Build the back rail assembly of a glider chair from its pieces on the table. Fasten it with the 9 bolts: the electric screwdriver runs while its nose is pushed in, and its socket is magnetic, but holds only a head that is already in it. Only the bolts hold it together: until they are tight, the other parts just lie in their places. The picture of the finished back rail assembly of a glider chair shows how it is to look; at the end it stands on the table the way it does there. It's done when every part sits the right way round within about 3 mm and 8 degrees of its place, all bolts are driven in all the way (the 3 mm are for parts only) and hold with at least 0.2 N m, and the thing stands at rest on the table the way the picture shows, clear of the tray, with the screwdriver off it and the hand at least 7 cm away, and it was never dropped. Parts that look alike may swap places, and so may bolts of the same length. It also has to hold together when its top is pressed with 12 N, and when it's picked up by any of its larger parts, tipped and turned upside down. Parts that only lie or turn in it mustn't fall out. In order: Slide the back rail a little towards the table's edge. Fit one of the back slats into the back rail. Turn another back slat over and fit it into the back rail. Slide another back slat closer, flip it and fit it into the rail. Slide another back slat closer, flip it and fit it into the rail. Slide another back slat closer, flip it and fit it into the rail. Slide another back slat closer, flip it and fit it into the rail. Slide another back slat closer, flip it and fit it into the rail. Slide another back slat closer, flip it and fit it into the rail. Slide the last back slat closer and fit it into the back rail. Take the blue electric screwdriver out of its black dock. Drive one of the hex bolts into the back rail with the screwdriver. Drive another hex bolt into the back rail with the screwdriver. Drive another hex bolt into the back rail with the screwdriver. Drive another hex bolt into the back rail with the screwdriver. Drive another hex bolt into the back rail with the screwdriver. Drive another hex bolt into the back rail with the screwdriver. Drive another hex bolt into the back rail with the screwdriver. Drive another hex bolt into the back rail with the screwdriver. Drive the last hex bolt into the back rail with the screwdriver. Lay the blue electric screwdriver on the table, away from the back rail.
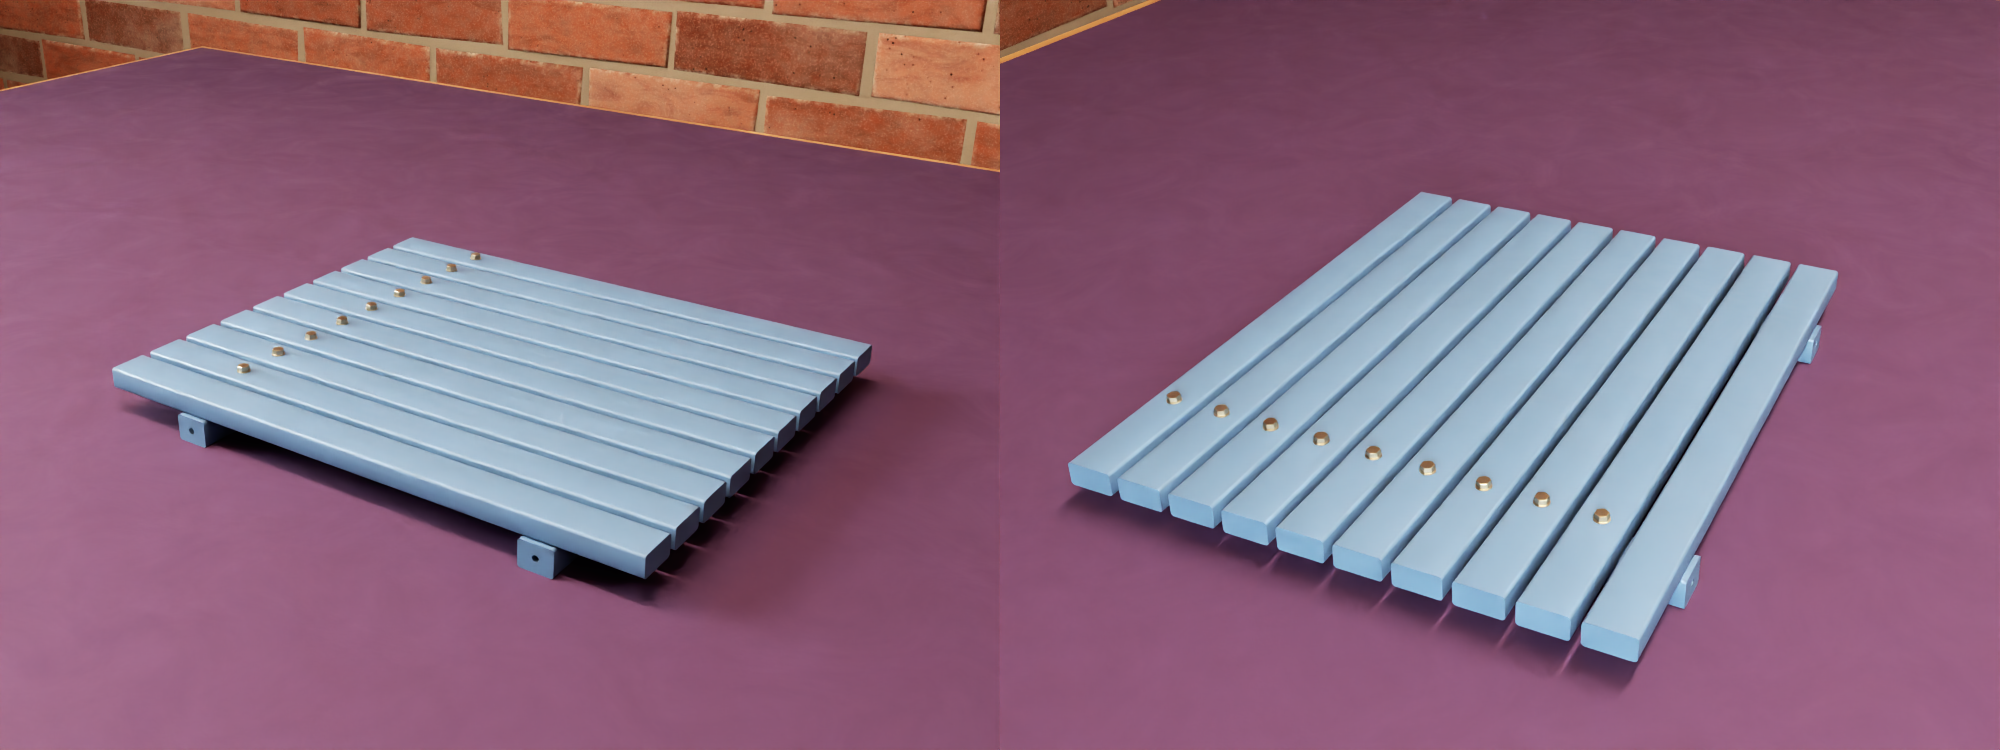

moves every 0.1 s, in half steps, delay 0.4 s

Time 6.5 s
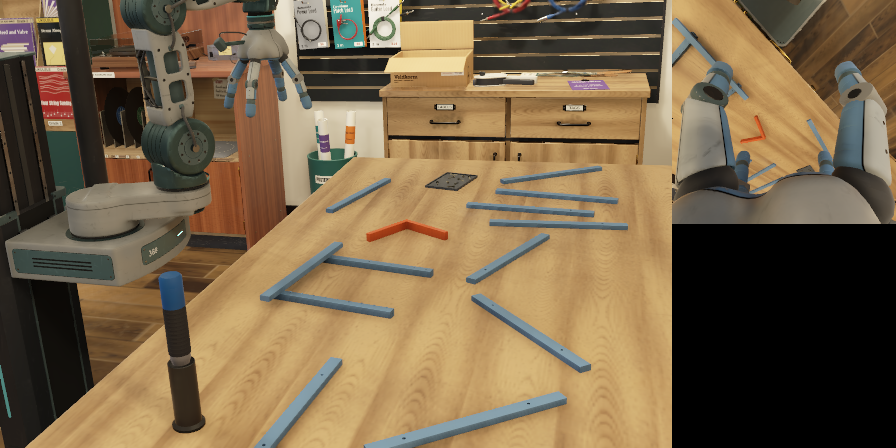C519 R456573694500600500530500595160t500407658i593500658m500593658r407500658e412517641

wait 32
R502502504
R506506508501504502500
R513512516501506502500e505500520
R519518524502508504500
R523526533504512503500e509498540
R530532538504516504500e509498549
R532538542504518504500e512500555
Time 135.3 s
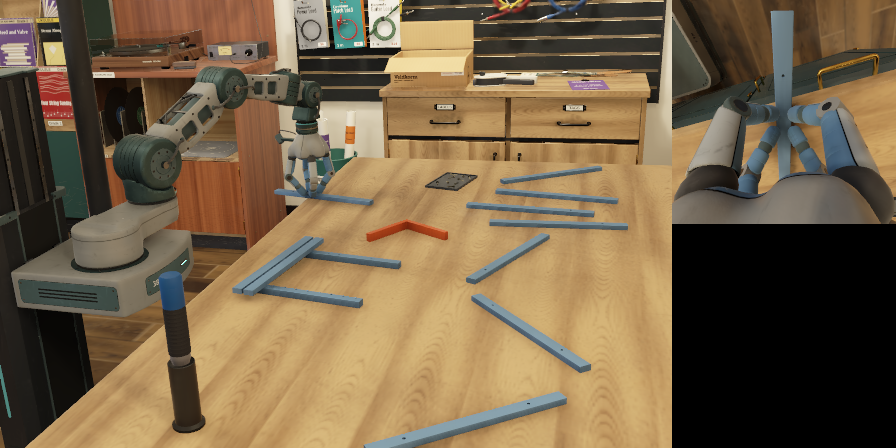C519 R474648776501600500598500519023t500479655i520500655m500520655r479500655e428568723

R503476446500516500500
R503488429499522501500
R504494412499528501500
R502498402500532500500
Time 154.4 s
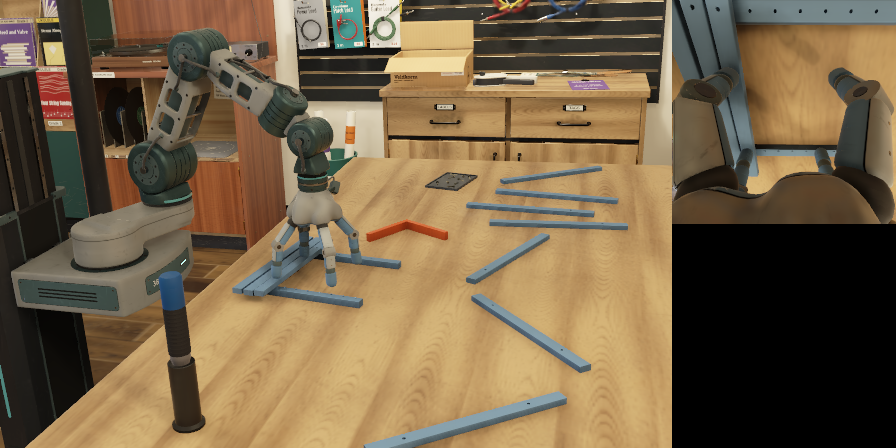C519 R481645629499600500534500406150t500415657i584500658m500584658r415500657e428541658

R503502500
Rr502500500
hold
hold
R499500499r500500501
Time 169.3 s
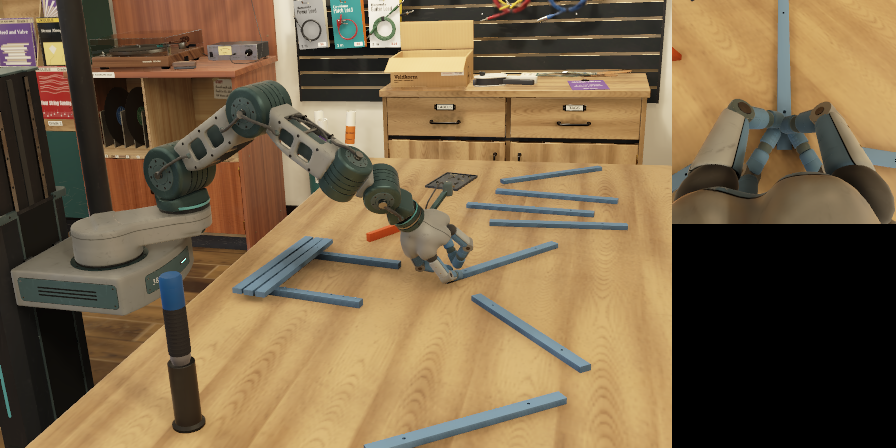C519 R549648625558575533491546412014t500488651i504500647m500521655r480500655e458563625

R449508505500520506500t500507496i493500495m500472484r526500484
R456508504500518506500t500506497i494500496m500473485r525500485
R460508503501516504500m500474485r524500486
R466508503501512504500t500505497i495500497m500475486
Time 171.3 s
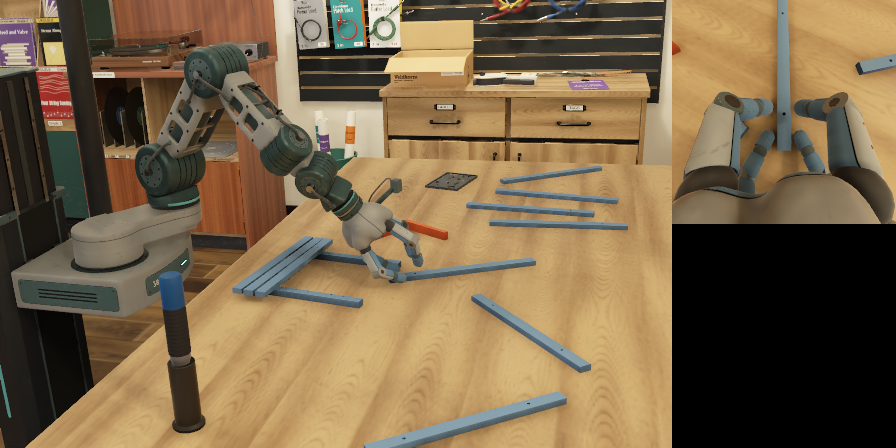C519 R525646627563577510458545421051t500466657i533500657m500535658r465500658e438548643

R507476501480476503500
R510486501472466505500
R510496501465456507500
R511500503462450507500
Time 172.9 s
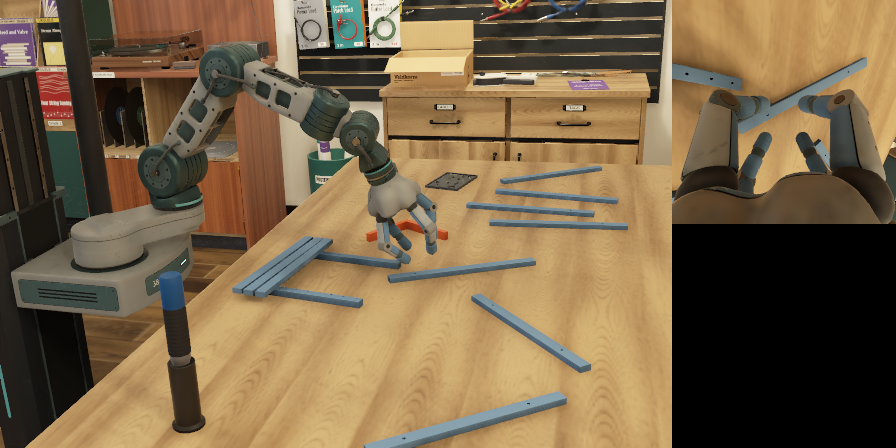C519 R532637629540591507559480422058t500462657i539500658m500538658r461500658e445548647

R513500502479436510500
R513500504480436511500e530524499
R513502504483434511500
R514502503484434513500
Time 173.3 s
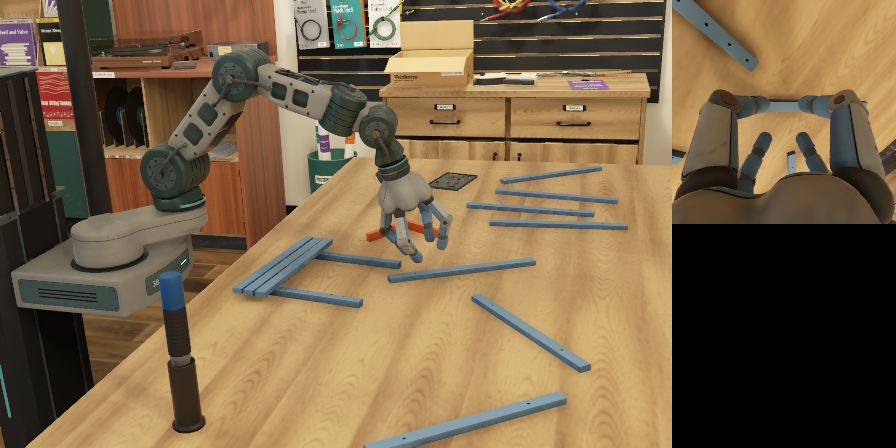C519 R535638630530595506589475461058t500462657i539500658m500538658r461500658e451551646

R513502502487434513500
R514502503490434513500
R513502504490436513500
R511502503491442511500
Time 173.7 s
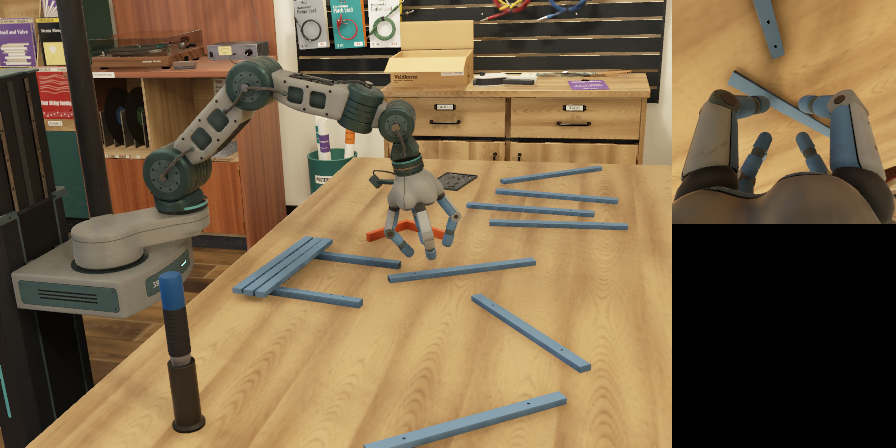C519 R537638630520598504597480510058t500462657i539500658m500538658r461500658e457556645

R510502504494450511500
R508500500497460508500
R508502500497468506500
R506504500499474504500
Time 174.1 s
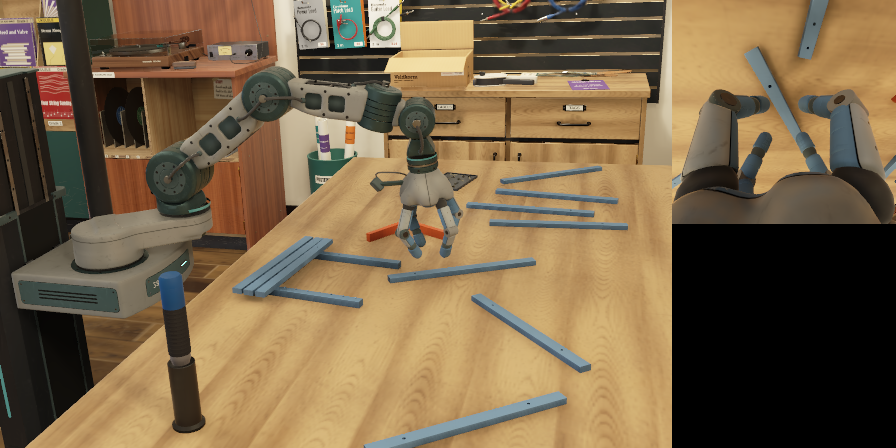C519 R540638631509600502582491556058t500462657i539500658m500538658r461500658e464561643

R503508503499482504500e511516506
R501512499500490503500
R501514501500494500500
R501510499
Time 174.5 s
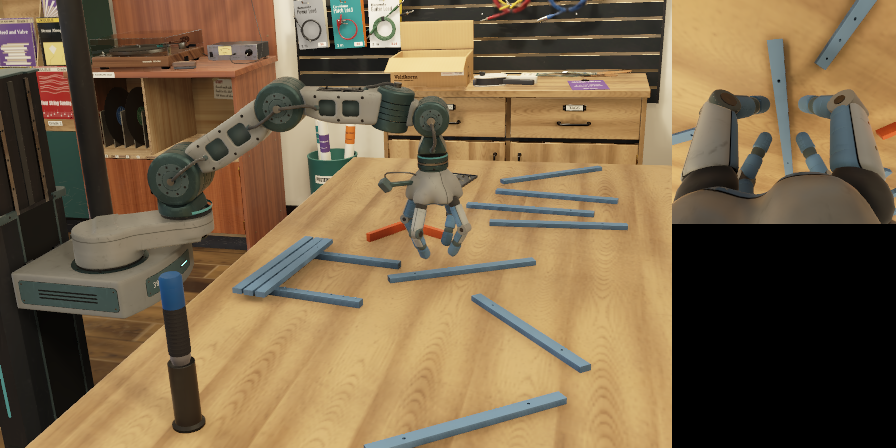C519 R542638631502600501561498579058t500462657i539500658m500538658r461500658e469566642

R500506500
hold
hold
hold
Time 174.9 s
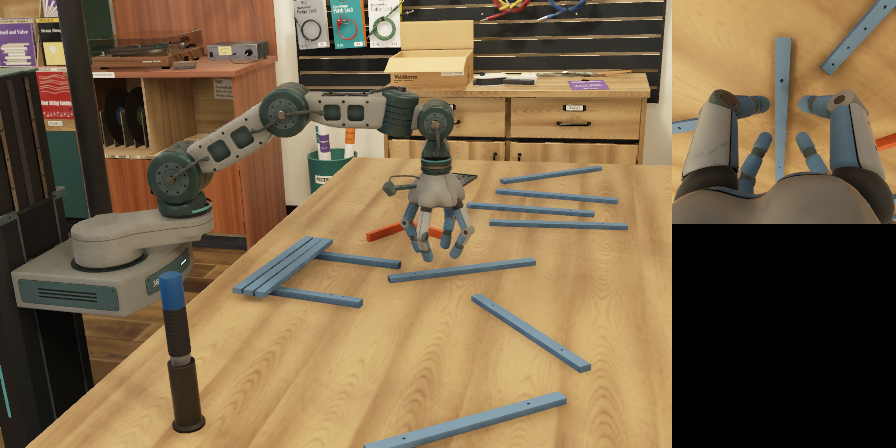C519 R542640631500600501553500585058t500462657i539500658m500538658r461500658e471568642

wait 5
R500504500
R504514499500502500500
R506522497500504500500
R509528497500506500500
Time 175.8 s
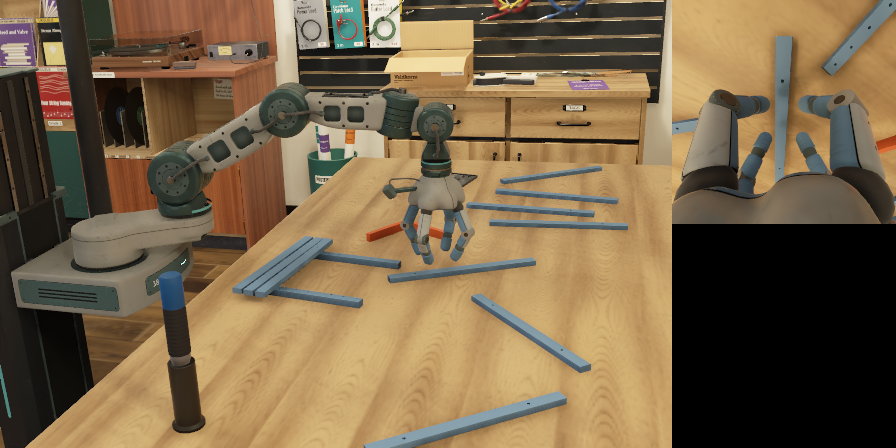C519 R542641631500600501553500585058t500462657i539500658m500538658r461500658e471568642

R509528497500506500500
R506526497
R503520497
R499516499
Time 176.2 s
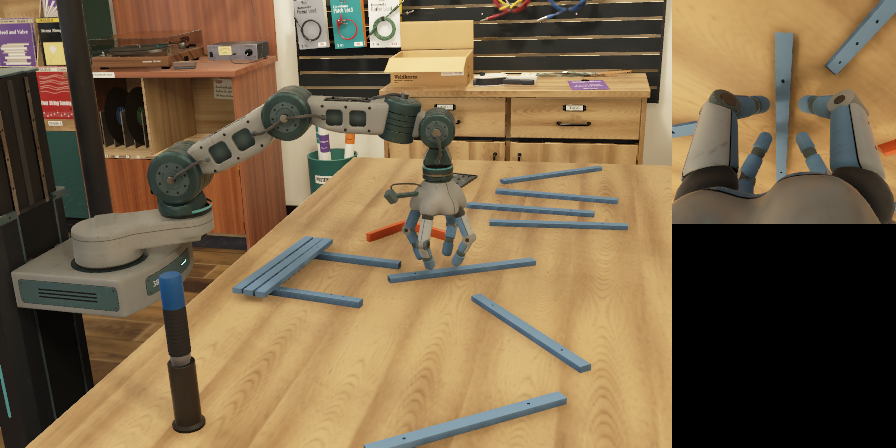C519 R543645631500600501555500584058t500462657i539500658m500538658r461500658e472570642

R500512500
R500506500
R500504500
hold
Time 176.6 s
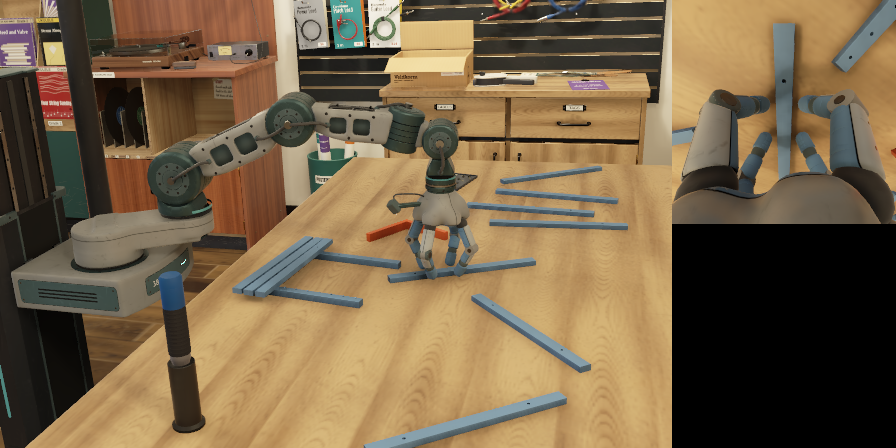C519 R544650631500600501557500582058t500462657i539500658m500538658r461500658e474573641

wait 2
Rr499500500
hold
R500502500
R500498500
R500494500i499500500r499500500
hold
Ri499500500
Rt500504500i496500500m500496500r504500500
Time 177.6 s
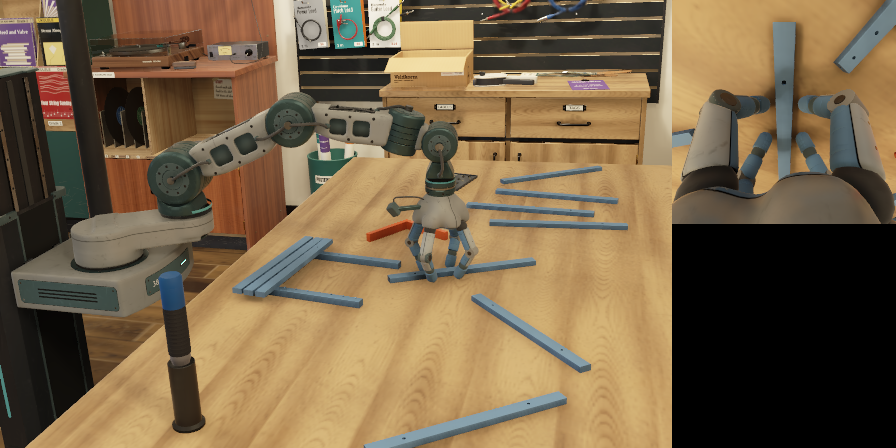C519 R544651630500600500557500582057t500462657i539500658m500538658r462500657e474573641

Rt500505500i495500500m500495500r505500500
Rt500505500i495500500m500495500r505500500
Rt500505500i495500500m500495500r505500500
Rt500505500i495500500m500495500r505500500
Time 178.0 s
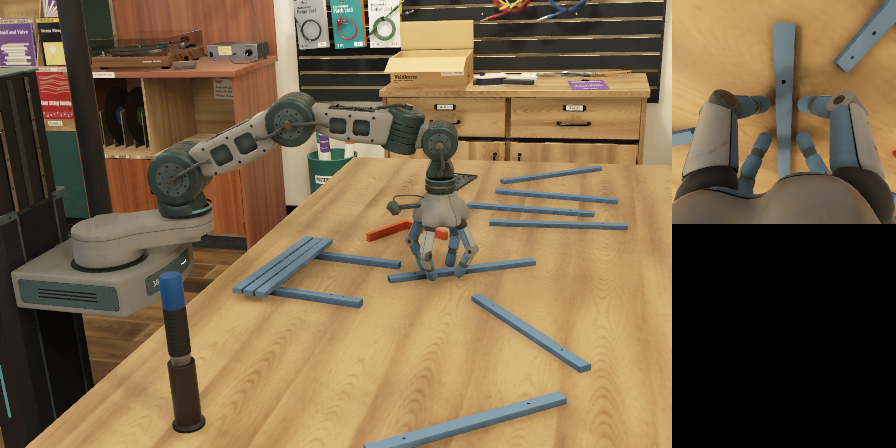C519 R544650631500600500557500582057t500462657i538500658m500538658r461500658e474573641

Rt500505500i495500500m500495500r505500500
Rt500505500i495500500m500495500r505500500
Rt500505500i495500500m500495500r505500500
Rt500505500i495500500m500495500r505500500
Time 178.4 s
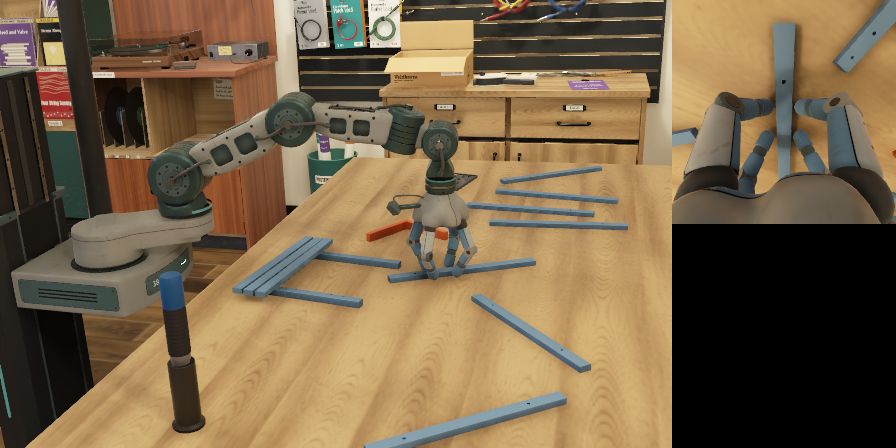C519 R544650630500600500557500582045t500468657i532500658m500532658r467500657e474573641

Rt500505500i495500500m500495500r505500500
Rt500500499i499500500m500499500r505500500
Rt500502499i497500499m500498499r502500499
Rt500506497i490500496m500491496r508500496
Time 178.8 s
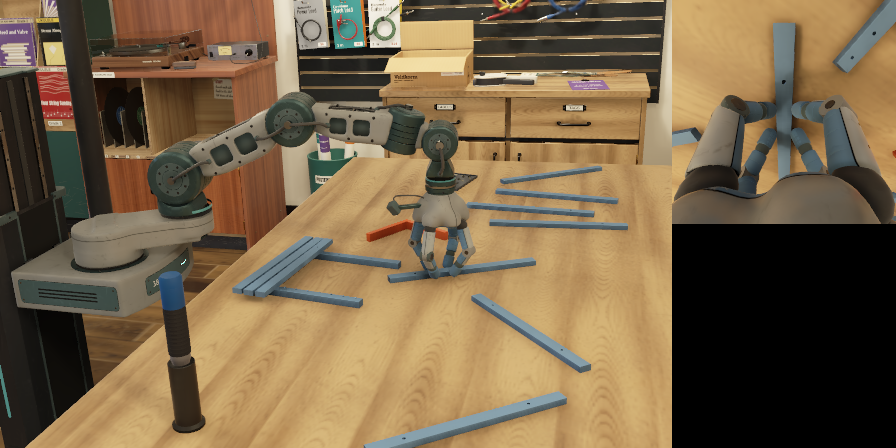C519 R544650630500600500557500582034t500474658i527500658m500527658r472500657e474573641

hold
Rr507500497
Ri493500497
hold
Rt500503499i494500497m500495498r505500498
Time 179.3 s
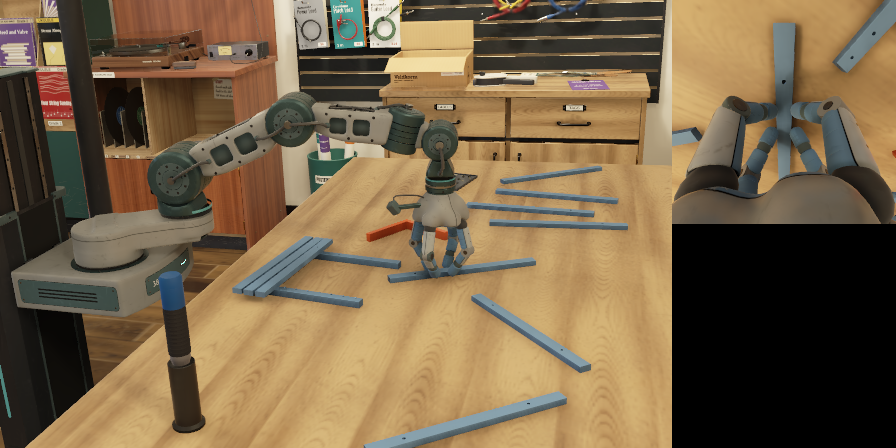C519 R544650630500600500557500582030t500476657i525500658m500525658r475500657e474573641

Rt500504499i493500497m500494498r506500498
Rt500505498i492500496m500492497r507500497
Rt500506498i491500496m500491496r508500496
Rt500506497i490500495m500490495r510500495
Rt500507497i489500495m500489495r511500495
Rt500508496i487500494m500488494r512500494
Rt500509496i486500493m500487493r513500494
Rm500486493r514500493
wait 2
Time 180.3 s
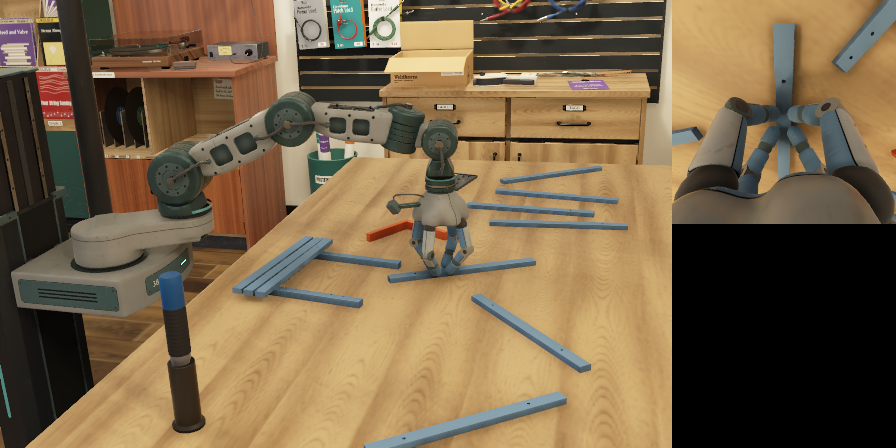C519 R544649631500600500557500582022t500479656i520500656m500520656r479500656e474573641

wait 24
E501500
E515501
E541503
E575506
E605509
E626511
E634512
E628511
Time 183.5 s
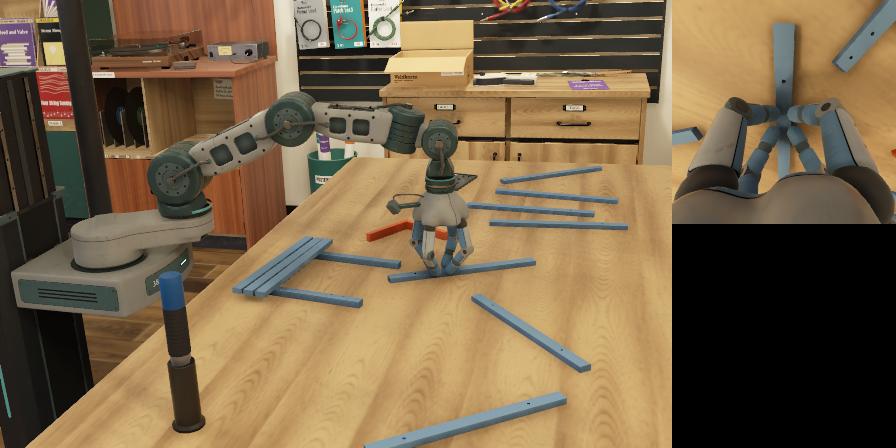C519 R544649631500600500557500582022t500479656i520500656m500520656r479500656e474573641

E607509
E575507
hold
hold
